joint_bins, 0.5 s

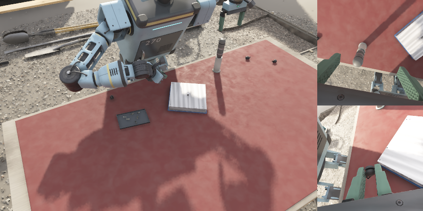R joints 79 58 -64 137 -74 59 -32, 288 -85 111, -30 74 -60, 95 20 -23, 19. L joints 11 124 52 127 131 -91 58, 340 267 328, 0 0 -100, 0 -100 0, 110. Torso joints 355. Base. Camera 1199 -614 909, -63 35 -70, 48 88 1

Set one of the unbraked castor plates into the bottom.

112 87 110 104 84 116 90 40 128 128 128 128 128 128 128 255 128 128 128 128
